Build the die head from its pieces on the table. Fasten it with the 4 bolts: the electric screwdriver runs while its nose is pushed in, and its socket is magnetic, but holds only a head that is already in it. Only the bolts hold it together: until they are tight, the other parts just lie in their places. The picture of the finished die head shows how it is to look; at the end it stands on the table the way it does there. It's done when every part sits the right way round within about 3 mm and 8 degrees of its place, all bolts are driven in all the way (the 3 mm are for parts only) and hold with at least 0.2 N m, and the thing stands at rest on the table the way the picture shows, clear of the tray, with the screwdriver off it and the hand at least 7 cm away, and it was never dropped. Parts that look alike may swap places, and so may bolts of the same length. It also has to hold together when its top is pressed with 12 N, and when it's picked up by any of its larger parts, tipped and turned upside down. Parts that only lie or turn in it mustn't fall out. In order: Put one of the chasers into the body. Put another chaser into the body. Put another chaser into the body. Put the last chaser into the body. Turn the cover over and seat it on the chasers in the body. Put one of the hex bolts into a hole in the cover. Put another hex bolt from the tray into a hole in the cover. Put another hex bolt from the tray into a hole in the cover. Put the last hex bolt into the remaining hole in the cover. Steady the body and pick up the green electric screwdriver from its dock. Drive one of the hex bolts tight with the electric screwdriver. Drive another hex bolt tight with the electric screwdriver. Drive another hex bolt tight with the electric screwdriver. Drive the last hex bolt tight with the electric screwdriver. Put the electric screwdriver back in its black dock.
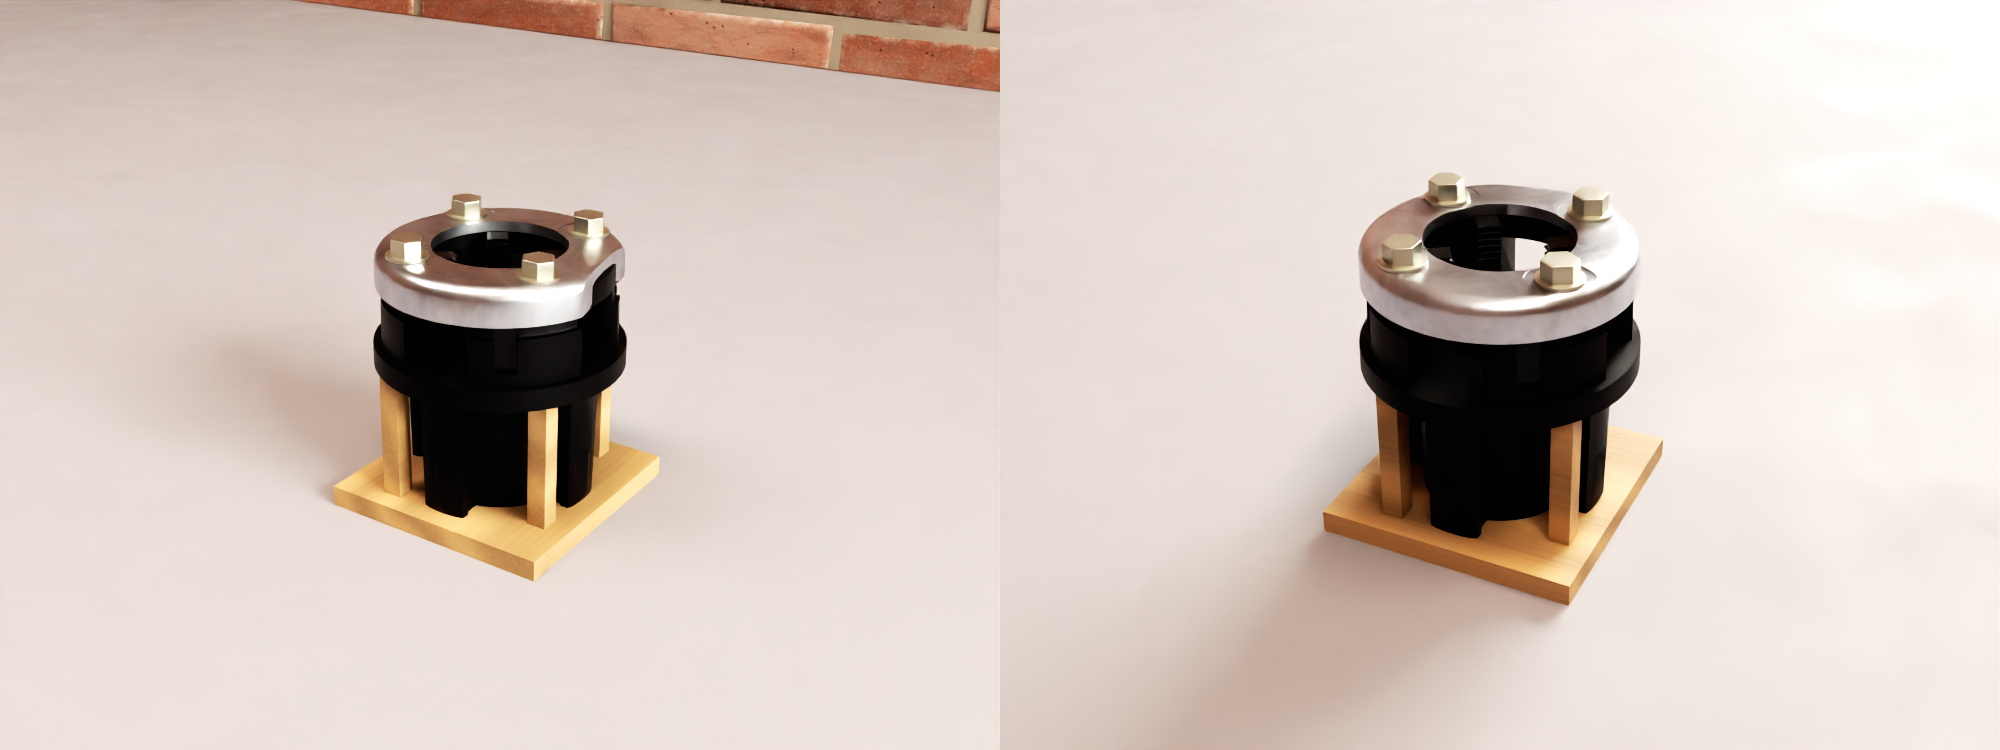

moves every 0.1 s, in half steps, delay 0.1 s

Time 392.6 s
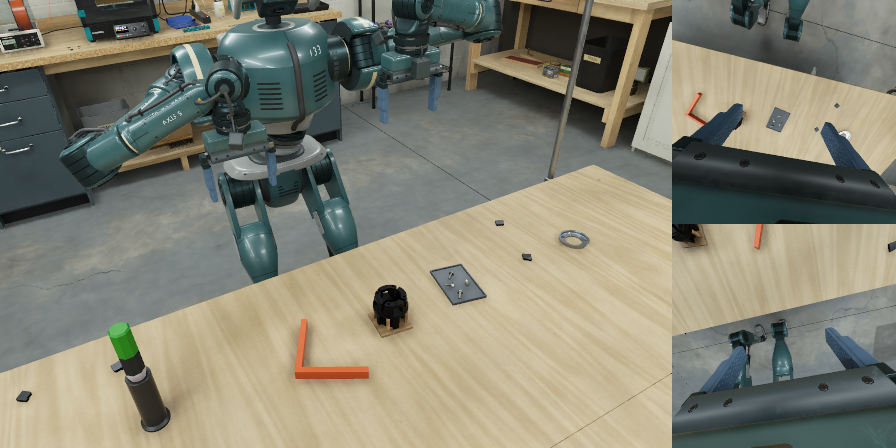C534 R450623463500600500411500454110e383600458 L534600496500600501589500546110e581567551

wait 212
B501500500
B510500500
B525500500
B539500500
B544500499
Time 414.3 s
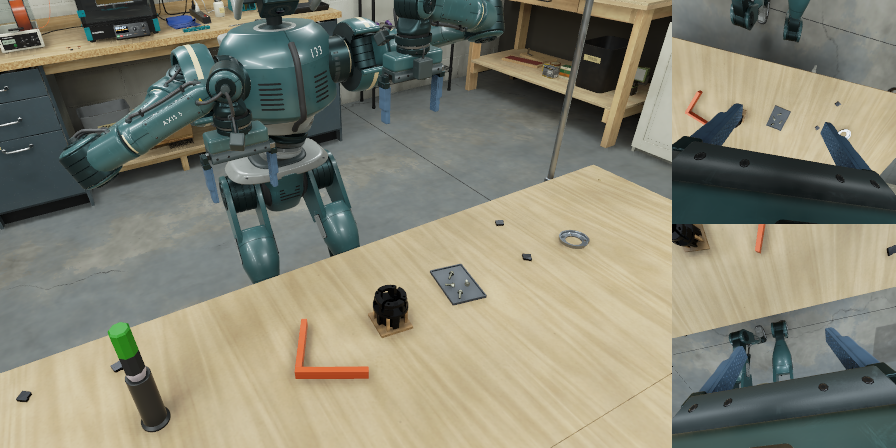C534 R452622459500600500411500454110e385600454 L536600493500600500589500546110e583567547

B539500499
B524500500
hold
hold
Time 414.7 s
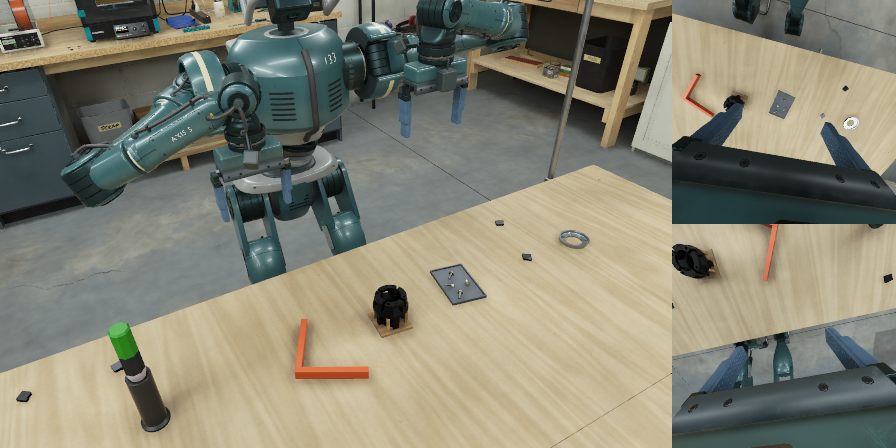C534 R460623444499600501411500454110e392600440 L544601477500600501589500546110e591567533

hold
hold
hold
hold
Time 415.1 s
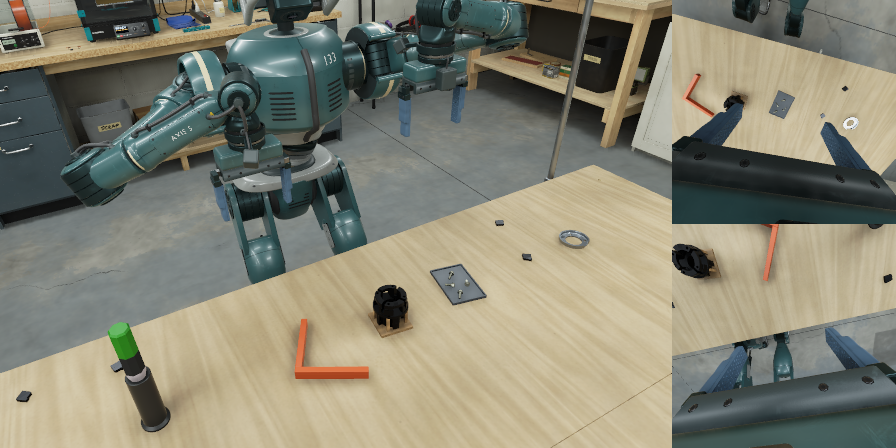C534 R459623445500600500411500454110e392600441 L543600478500600501589500546110e590567533

hold
hold
hold
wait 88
R497500500500500500460
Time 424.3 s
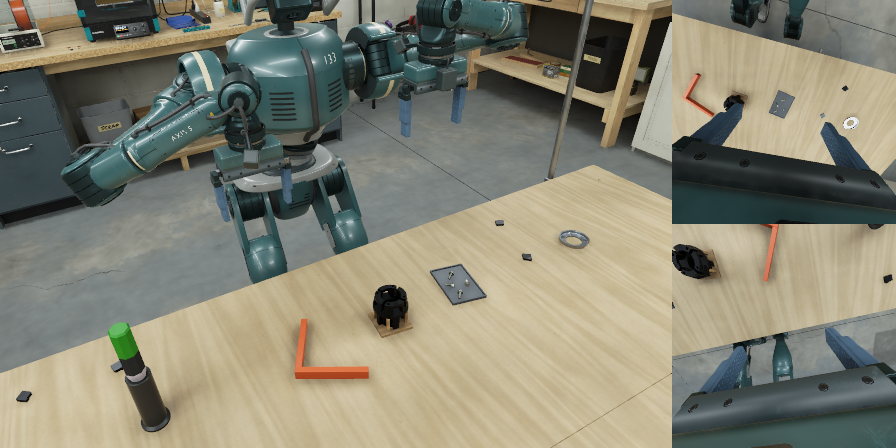C534 R459623445500600500411500454110e392600441 L543600478500600501589500546110e590567533

R485506497500496500460e479492509
R468514492500492500460e455482520
R441524483500486500460e421474538
R418532475500480500460
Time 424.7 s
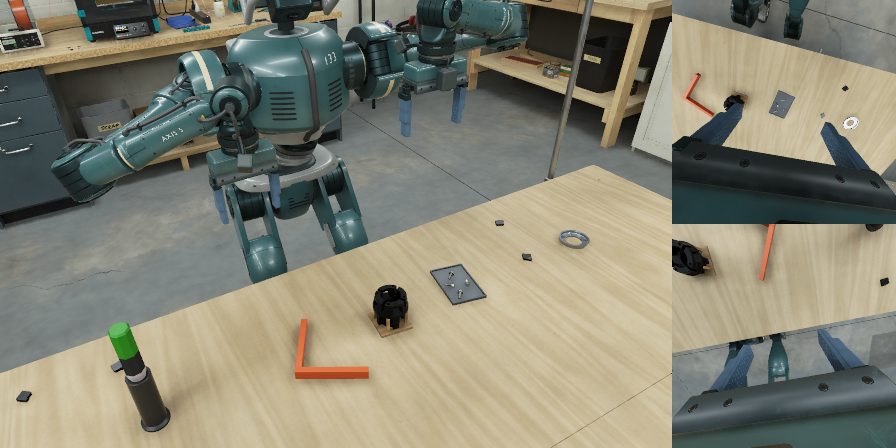C534 R455625444500600500413500451086e387599443 L543600478500600501589500546110e590567533

R404538474500478500460
R402538472500478500460
R404538474500478500500
R405538475500476500500
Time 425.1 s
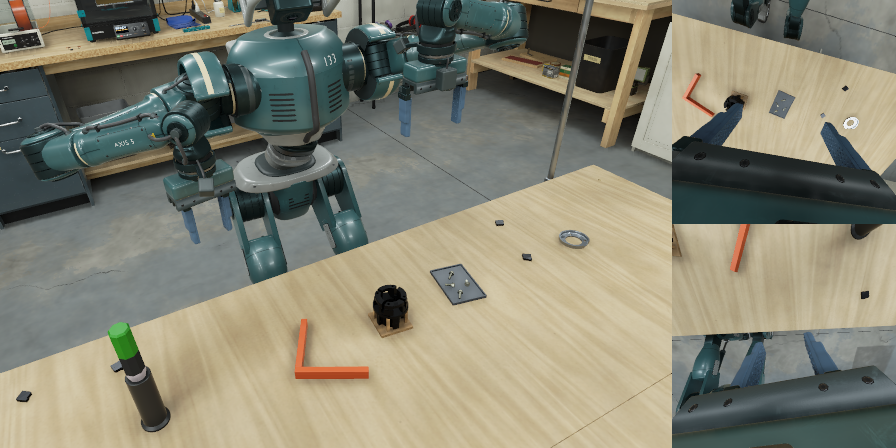C534 R435633438500600500422500438050e367596457 L543600478500600501589500546110e590567533

R402538475500476500500
R403538469498476501500
R403538464498478501500
R407540461500476500500
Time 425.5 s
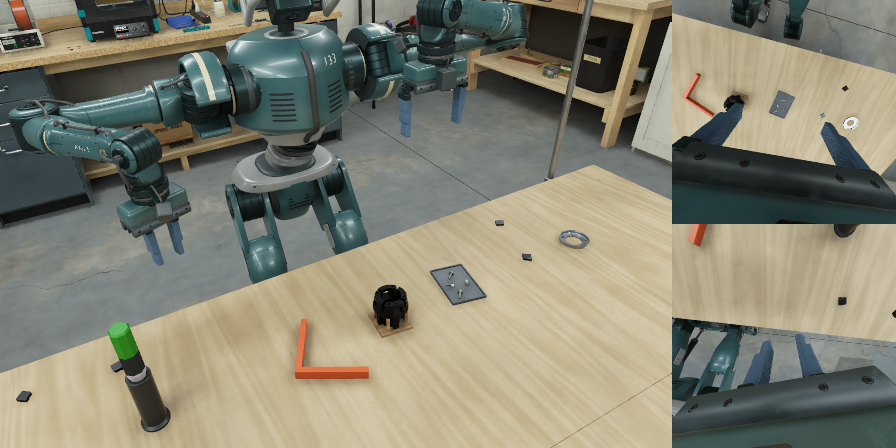C534 R415641432500600500434500425033e354589474 L543600478500600501589500546110e590567533

R409540454500476500500
R414540448498476501500
R417542445498478501500
R422542442500478500500
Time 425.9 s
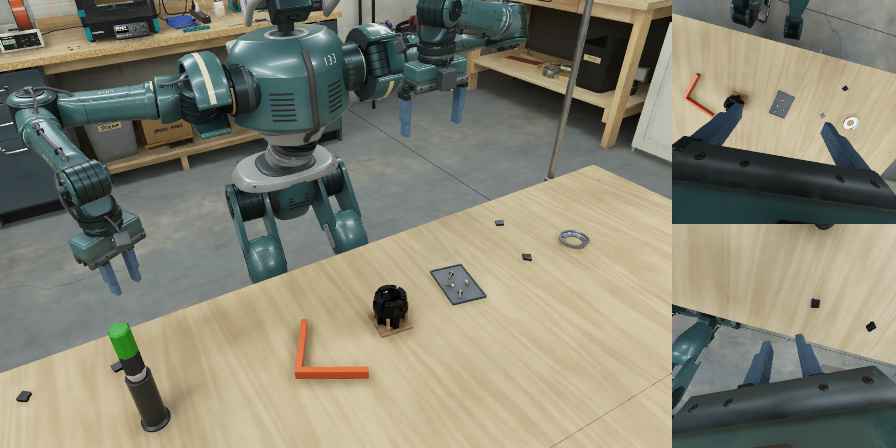C534 R394650421500600500449500414033e350585482 L543600478500600501589500546110e590567533

R423540436500476500500
R424538432498476501500
R426538431498476501500
R427540432498476501500
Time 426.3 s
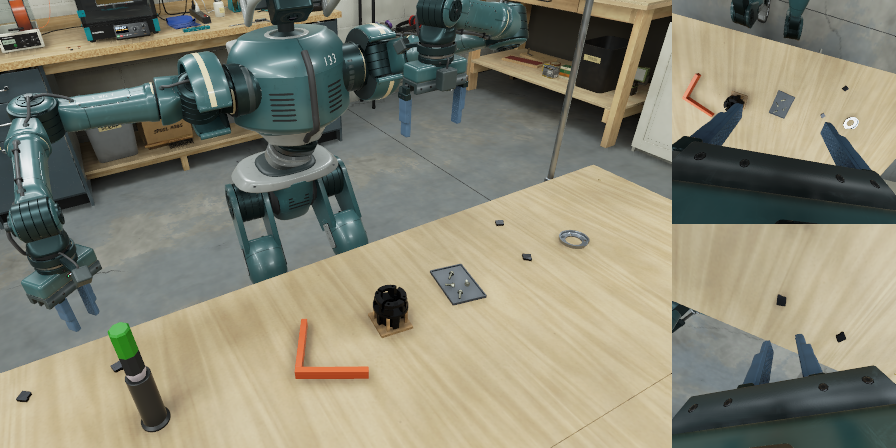C534 R379658409500600500462500408033e351587479 L543600478500600501589500546110e590567533

R426542431498476501500
R427540432500478500500
R437540442500480500500
R452542454498484501500e533528457
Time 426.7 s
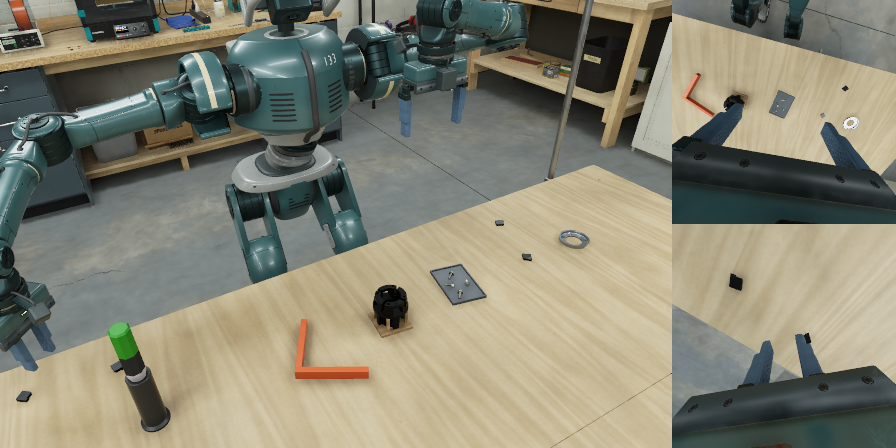C534 R363666395501600501478501403033e356594470 L543600478500600501589500546110e590567533

R471544472498490501500
R487542487
R498538497
R500524497
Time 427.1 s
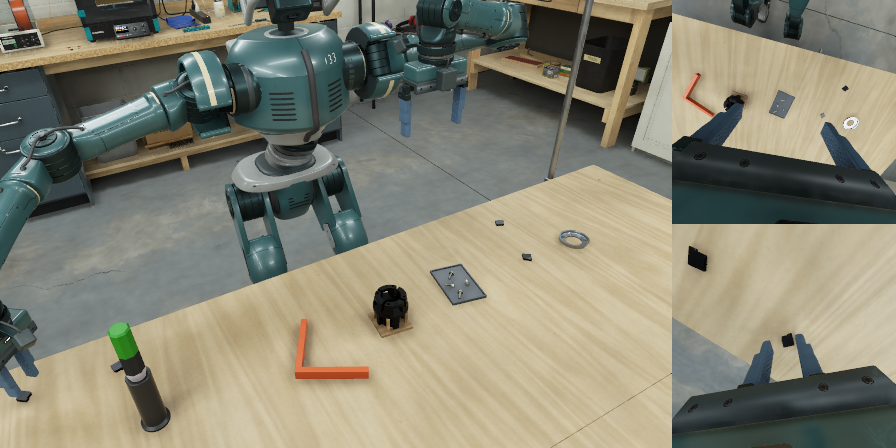C534 R357676391500600500484500401033e362600462 L543600478500600501589500546110e590567533

R502512499
hold
hold
hold
hold
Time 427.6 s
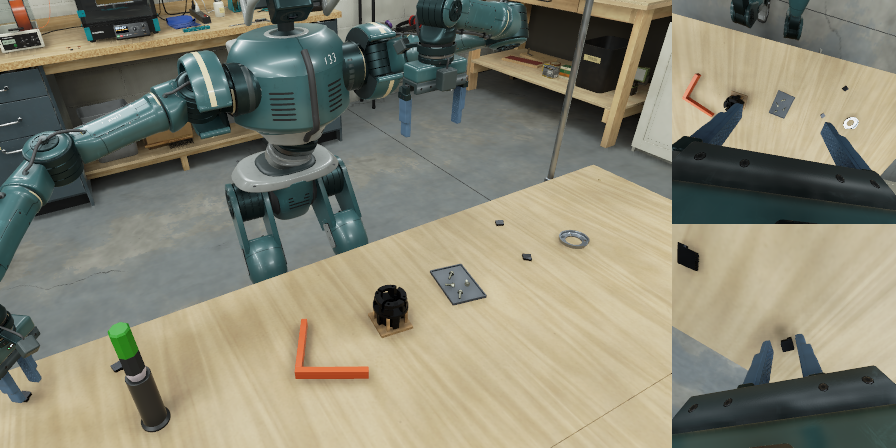C534 R357678390500600500484500401033e363601462 L543600478500600501589500546110e590567533

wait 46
R500502500
R499506498
R499510498500498500500
R500512500
R500512500
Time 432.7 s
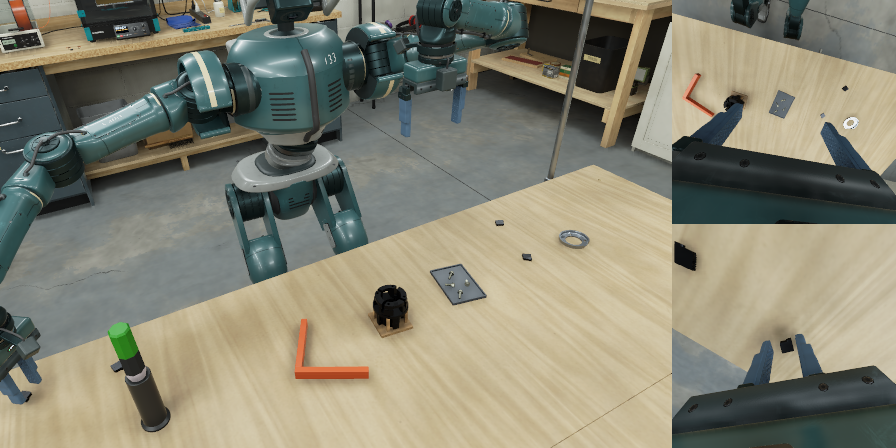C534 R357679390500600500484500401033e363601462 L543600478500600501589500546110e590567533

R500512500
R500512500500498500500
R500514500
R500514500
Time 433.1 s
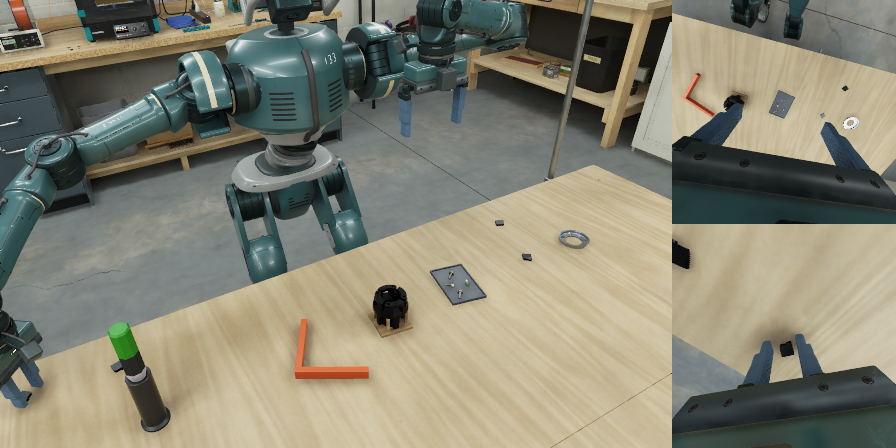C534 R357681390500600500485500401033e364603461 L543600478500600501589500546110e590567533

R500510500
R500506500
R500500500
hold
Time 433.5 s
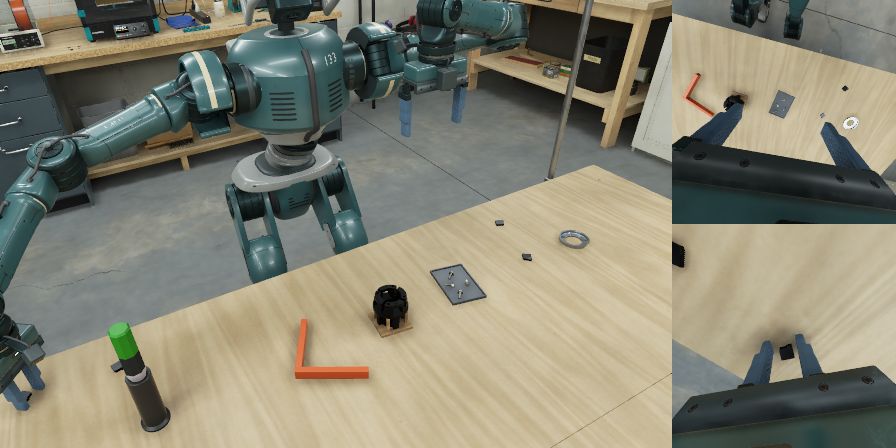C534 R357683390500600500485500401032e364603461 L543600478500600501589500546110e590567533

hold
hold
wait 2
R500500500500500500477
hold
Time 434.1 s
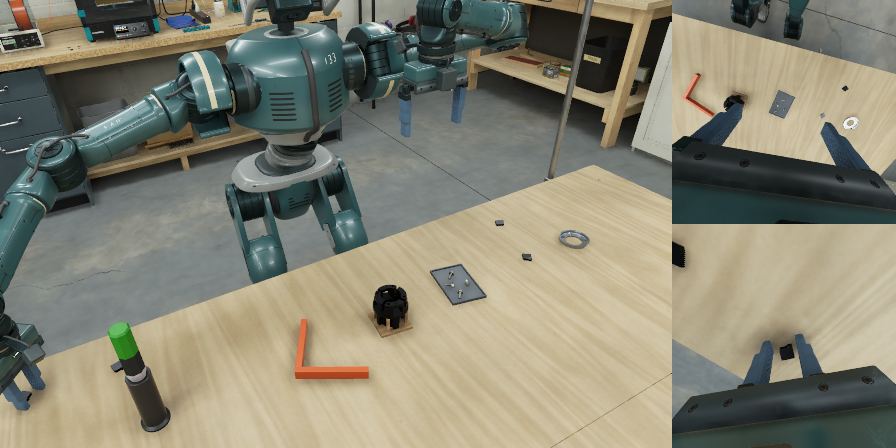C534 R357683390500600500485500401031e364603461 L543600478500600501589500546110e590567533

hold
hold
hold
hold
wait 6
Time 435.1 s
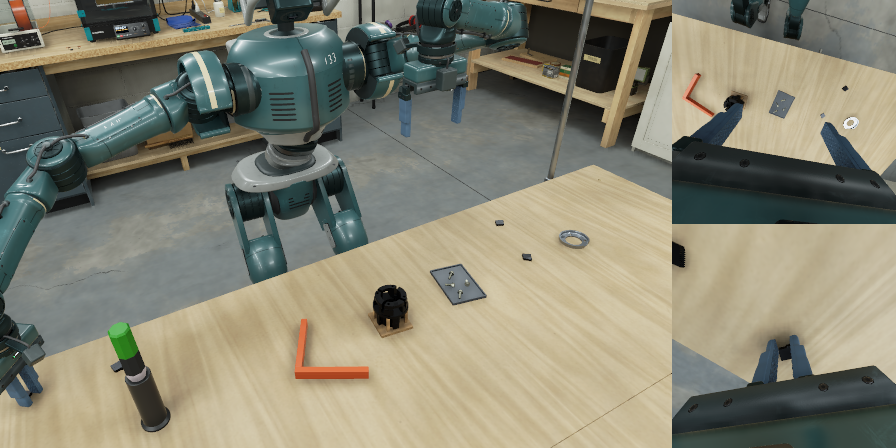C534 R357683390500600500485500401018e364603461 L543600478500600501589500546110e590567533

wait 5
R498492501 L494506495500494503460
R498480501 L482516486496482508460
R504464502500502500500 L465534471494462515460
R512448503502506499500 L447552455494442525460
R531448511504516495500 L437562445495430532460
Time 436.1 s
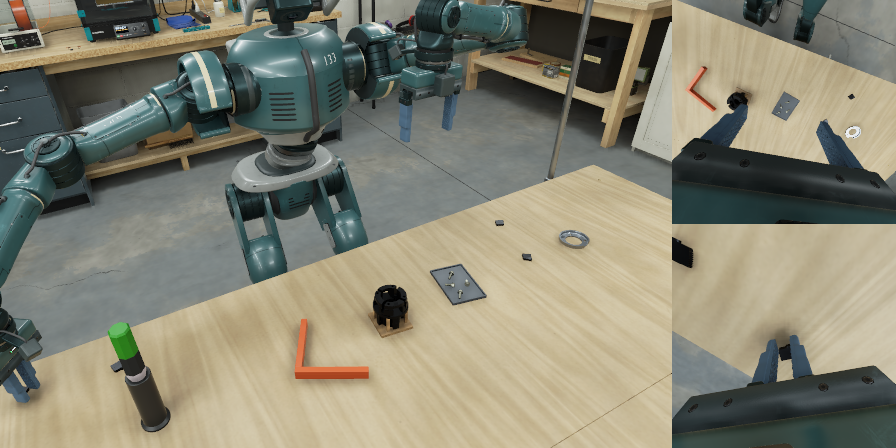C534 R357679390500600500485500401018e363601462 L539604475494600498581506558092e590569532

R560460522507532489500 L431566440495426536460
R586474532510544487500 L429566438499426538460e495536474
R599482537512552486500 L429564438505428542467
R605488540515554486500 L431562440509428544500
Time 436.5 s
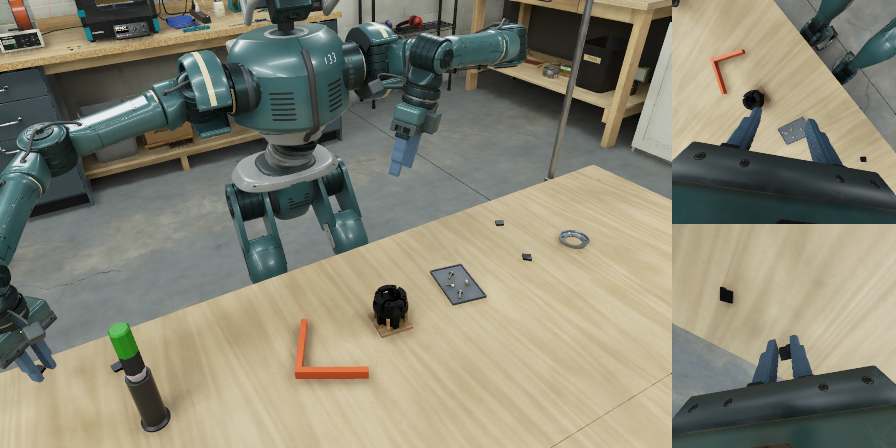C534 R371669395507600504461506408018e359596466 L524619461471595487532523592052e589578524

R606488539517556487500 L432564441513430546500
R606488539519556485500 L434562445514434545500
R607486536520554487500 L438558447516440543500
R607486536523554487500 L443554453515450539500
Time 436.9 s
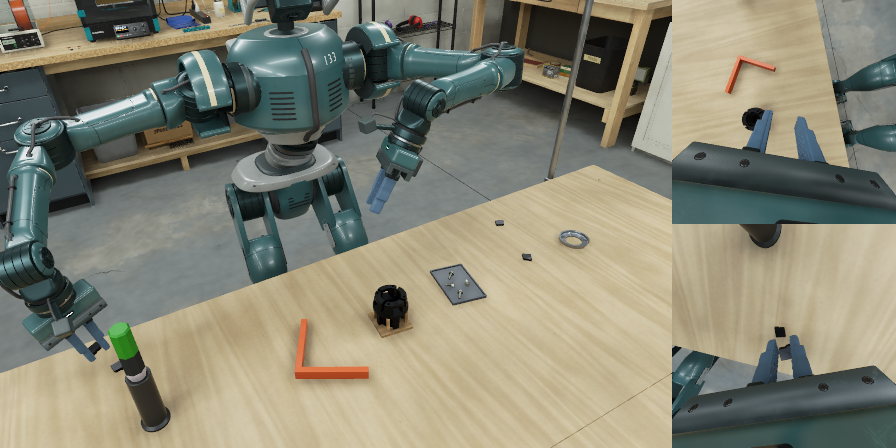C534 R393667404520598510429521433018e358595467 L510632450452584476477514596032e586589518

R607486536524554489500 L452546461513464530500
R607486536525554490500 L461540472509478518500e480526478
R608484538527554492500 L470534480
R609482539528552491500 L480524488500498503500
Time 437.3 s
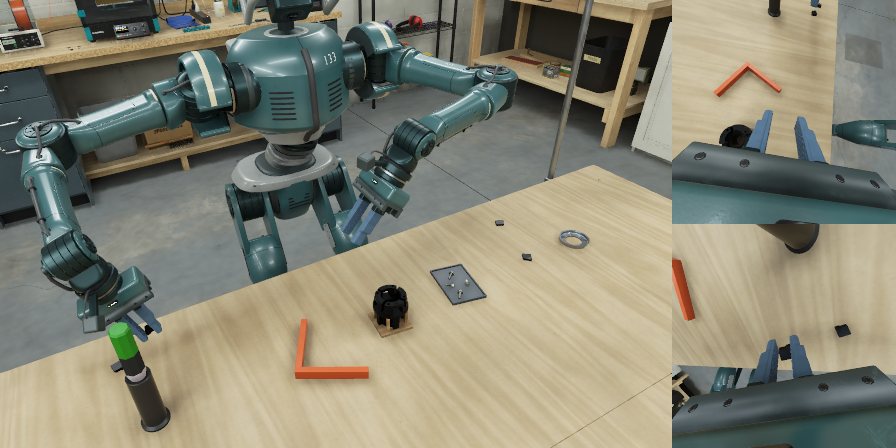C534 R413664410530594516413534464018e360596465 L501641443443577472455500589032e582595514

R605482540529552492500 L487518493
R603482539534550494500 L494510495
R602482537534550494500
R605484538535548496500
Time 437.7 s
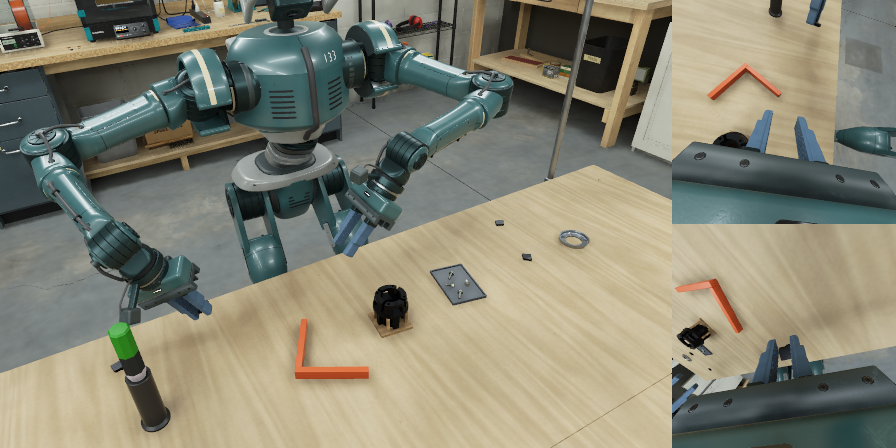C534 R435660418542588522409542507018e363599462 L498645441442576471454499589032e580597512

R603484539536548497500e528516474
R606484539539546498500
R605482538539546498500
R605480538542544498500
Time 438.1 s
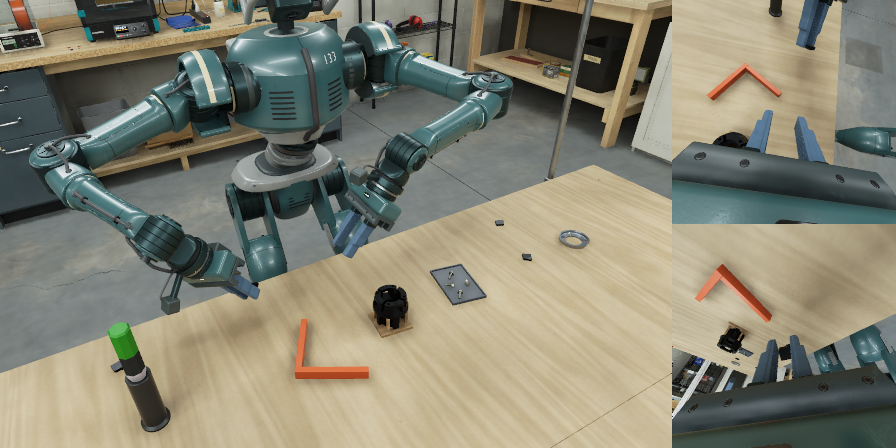C534 R460657427554579529422534552018e371604454 L498645441442576471454499589032e580598512

R603478539542544498500
R602480537543542500500e545516470
R602484537541538501500
R586486529537530502500
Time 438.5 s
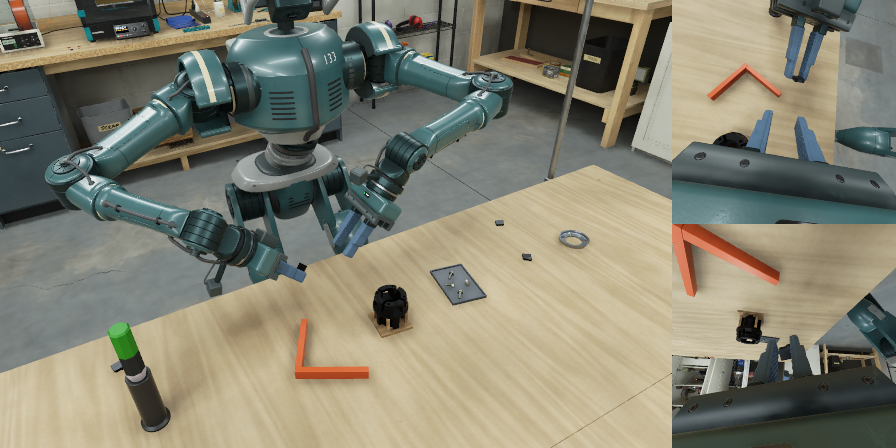C534 R479653434563571533440517578018e378608450 L498645441442576471454499589032e580598512

R559490520526522500500
R533494510516514501500
R514498505
hold
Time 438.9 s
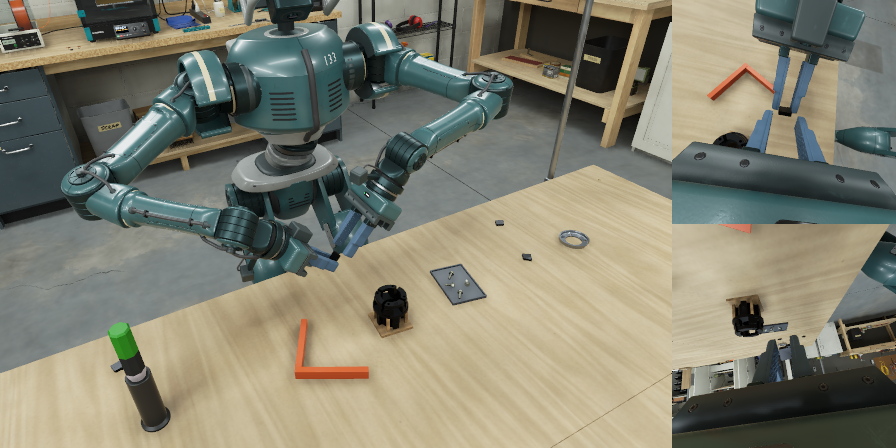C534 R493651439568564536454499589018e386610446 L498645441442576471455499589032e580598512

hold
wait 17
L497502500
L496506498
L492510496500498500500
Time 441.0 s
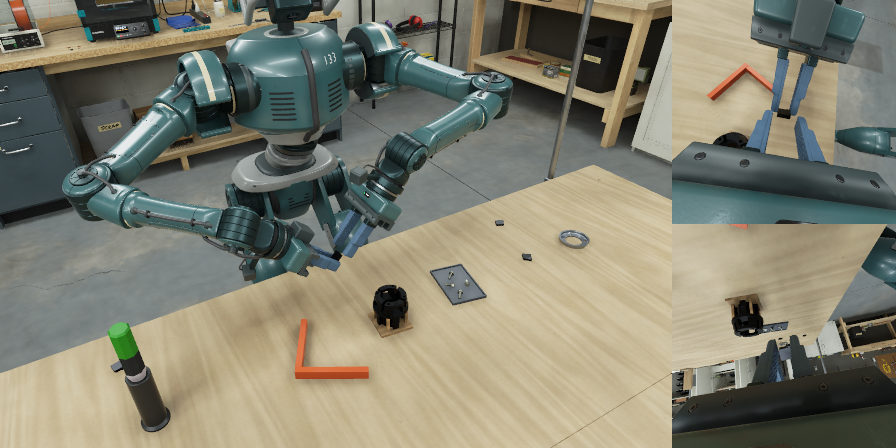C534 R493651439568564536454499589018e386610446 L498645441442576471455499589032e580598512

L491512495
L492510496
L495508496
hold
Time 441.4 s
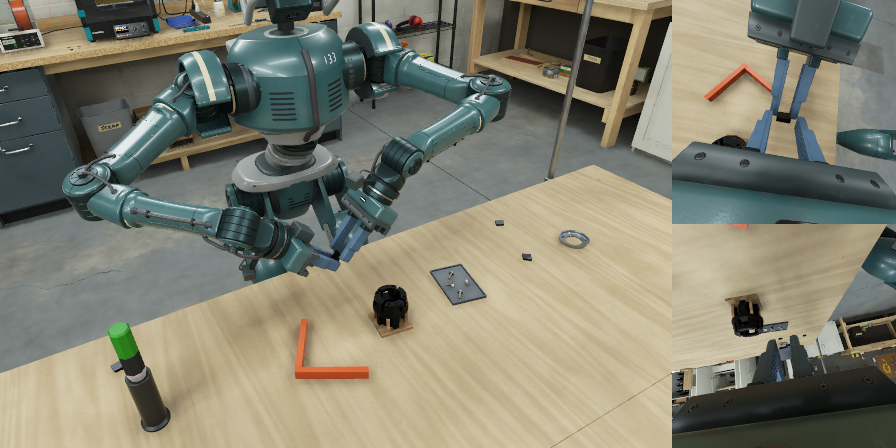C534 R493651439568564536454499589018e386610446 L496647440443576471454499589032e578599510

hold
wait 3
L500500500500500500477
hold
hold
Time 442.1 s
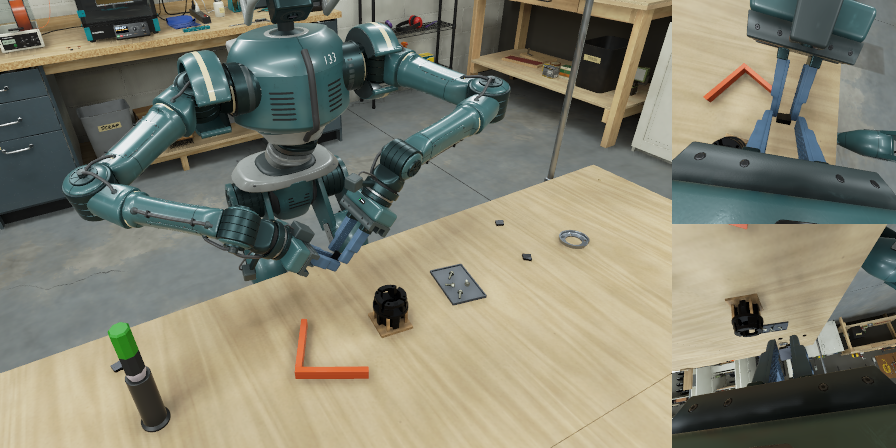C534 R493651439568564536454499589018e386610446 L495648440443576471454499589032e578599510

hold
hold
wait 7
R500500500500500500514
R500500500500500500512
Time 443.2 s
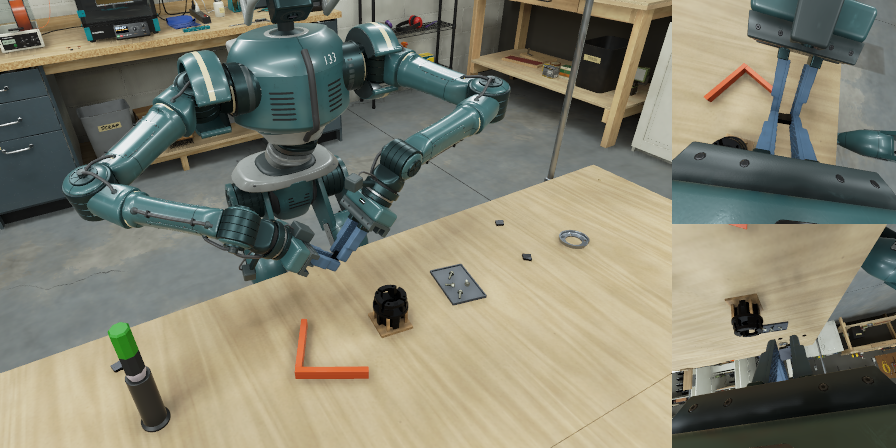C534 R493651439568564536454499589018e386610446 L496648440443576470454500589018e578599510

hold
hold
hold
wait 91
R495496496 L508496501498504497500
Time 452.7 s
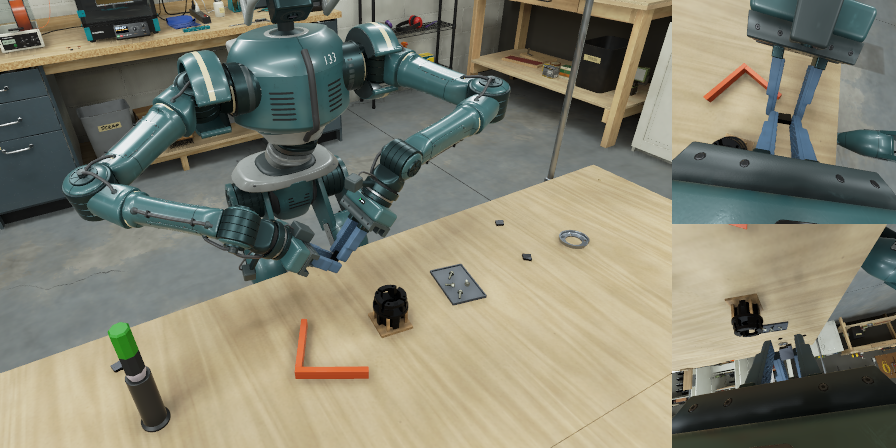C534 R493651439568564536454499589030e386610446 L495648440443576471454499589018e578599510

R485488494 L524488504497512490500
R469480486497498500500 L541492501496530478500
R451476480490492500500 L555510490496550465500
R432488471478484502505 L561524483497566460500
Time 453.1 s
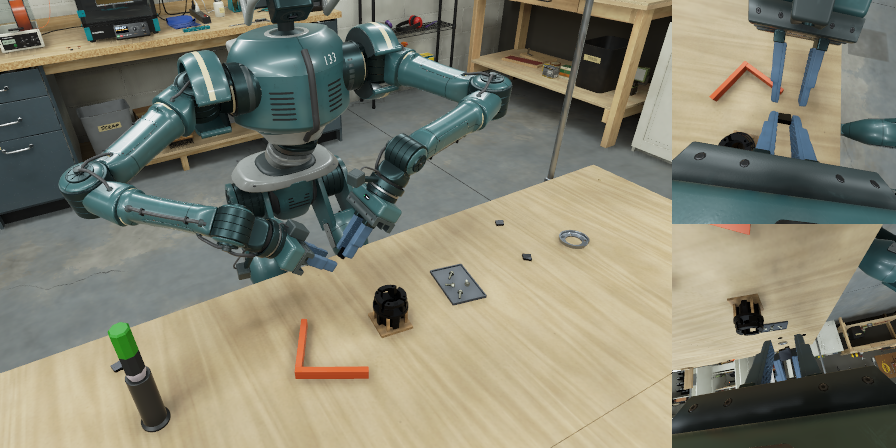C534 R488648437568565535453501588030e382608448 L502646440447582477468506595018e578596509

R414506468464472503500 L562526482498572461500
R405520465458462505497 L565522483500576464500
R402526465456458506500 L566520484504576466500
R401528463455456507500 L559524487506570472500
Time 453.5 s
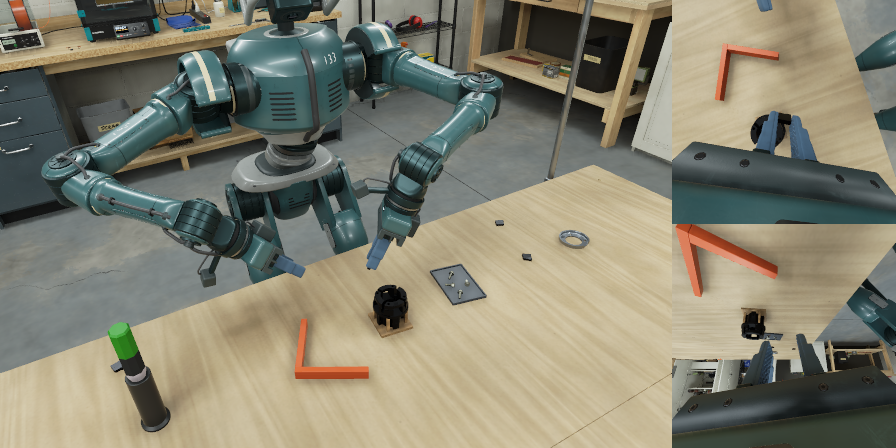C534 R470649430559575531435521573032e373604453 L515651436465594500522509597018e569594501

R399528464456452509500 L548530490508558481500
R398528463459450509500e470478523 L532532495506540488500
R399528464463450511500 L514532499504518495500
R397528466464450513500 L504524499
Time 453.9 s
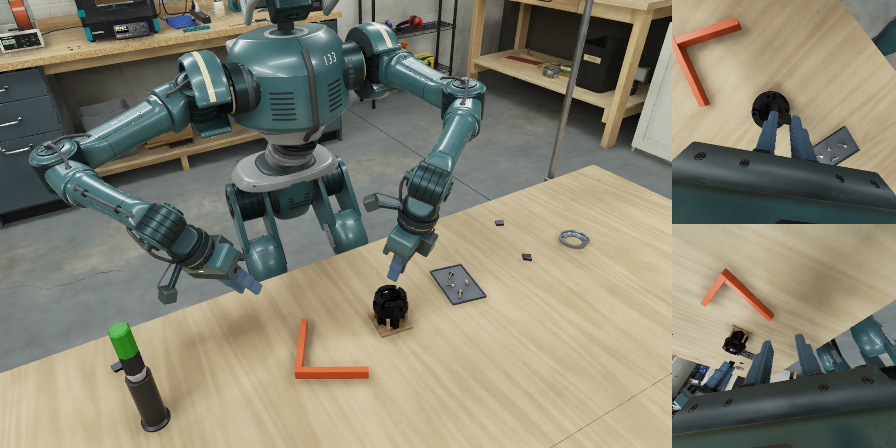C534 R449655422545586524414534538032e366600458 L523657434479597515556500583018e561596497

R397528466465448514500 L500512500
R396528464467446513500
R397528466471444515500
R397528466472444516500
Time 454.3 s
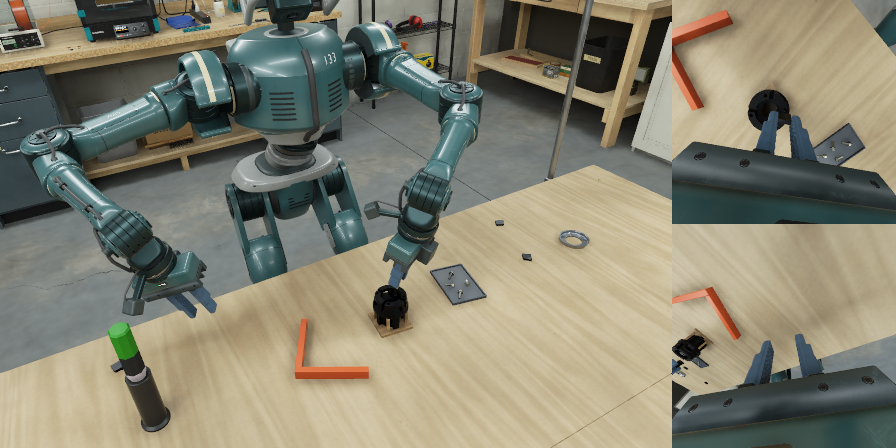C534 R427661415529595515405530494032e361597463 L523660434479597515557499582018e561597497

R396526464476444518500
R396526464478444520500
R398524463480444520500
R411526467483450518500
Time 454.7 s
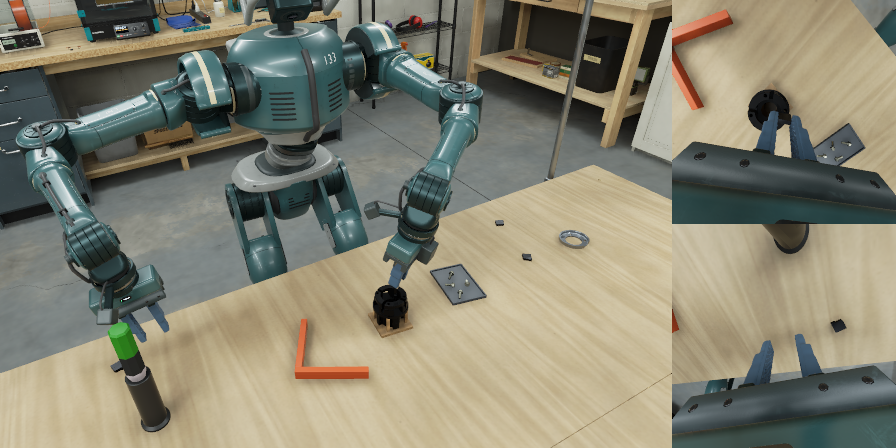C534 R406666408511599507413513452032e359596466 L523660434479597515557499583018e561597497

R431530473489460516500
R454534483491472512500
R479540493495484506500
R493536498
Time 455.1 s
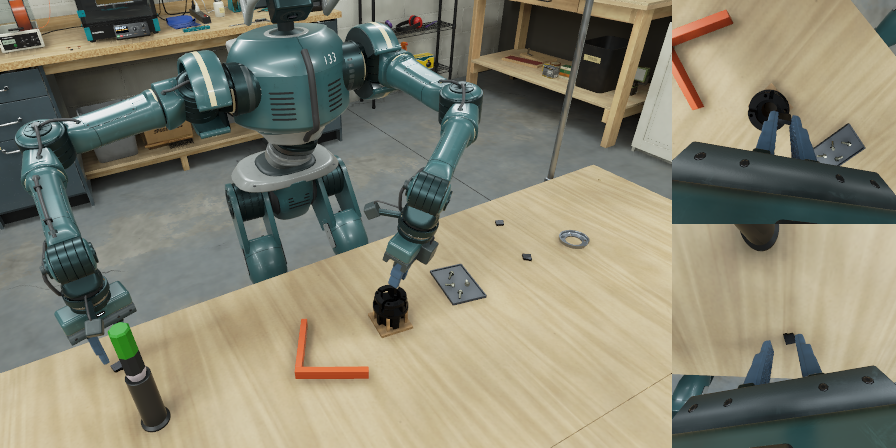C534 R393673403501600501428501431032e359597466 L523660434479597515556499583018e561597497

R500526500
R498514501
R501506502
hold
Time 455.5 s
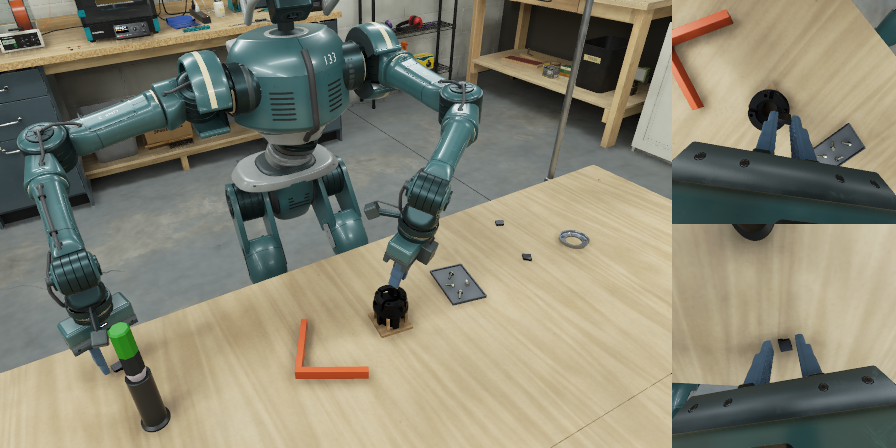C534 R392678403500600500429500430032e359598466 L523660434479597515556499583018e561597497

hold
hold
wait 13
L502502499
L502504499
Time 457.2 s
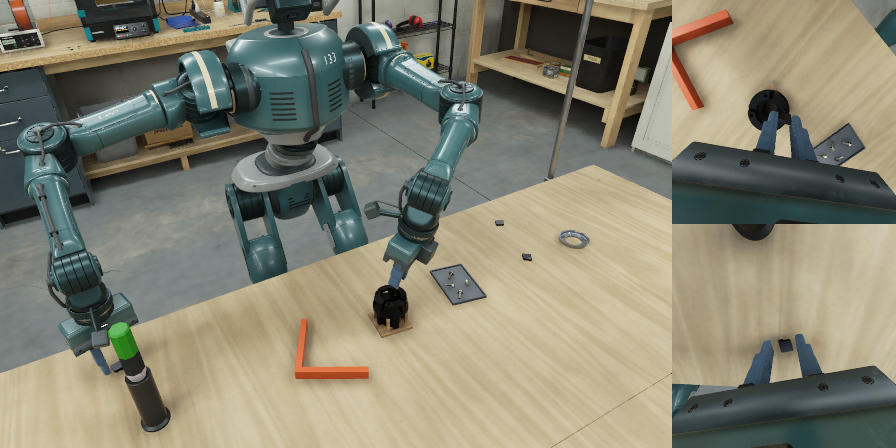C534 R393678403500600500428500430032e359598466 L523660434479597515556499583018e561597497

L501508502499502498500
L501508502
L501508502
L502506499
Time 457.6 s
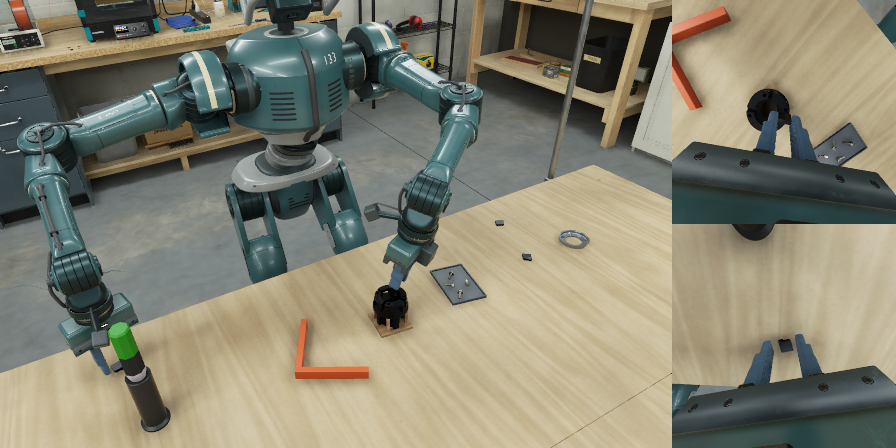C534 R393678403500600500428500430032e359598466 L524661434480597514557499582018e561598497

L502504499
L500502497
L502502499
L502502499499500498500
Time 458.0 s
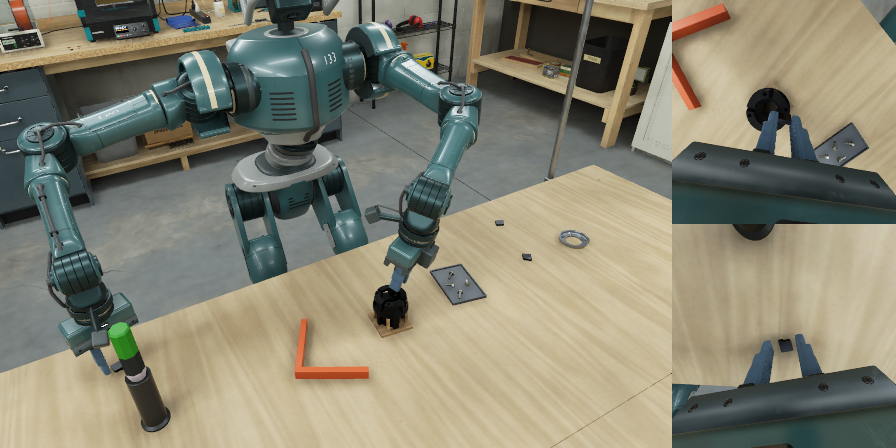C534 R392678403500600500428500430032e359598466 L524662434480597515557499582018e561598497

L503502500495500494500
L501502502493500491500
L501502502490500487500
L501502502490500487500
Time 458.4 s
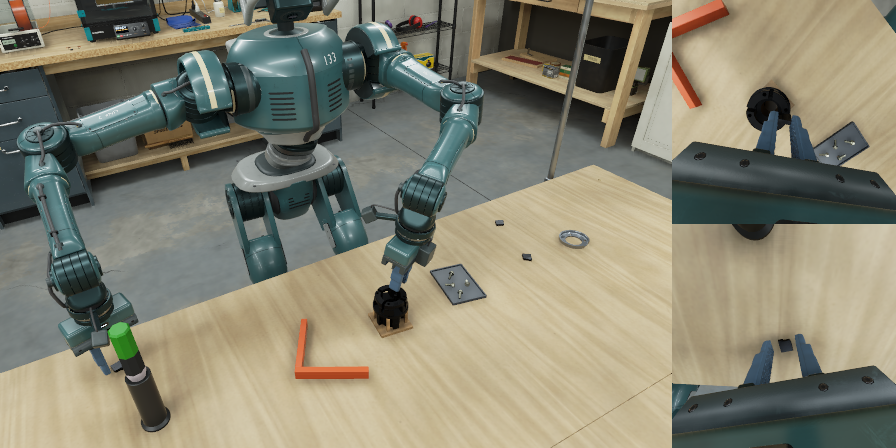C534 R392678403500600500428500430032e359598466 L524662434486598510557500582018e562597497

L500502500492500486500
L500502500493500488500e499482498
L500502500494500489500
L500504500494500492500
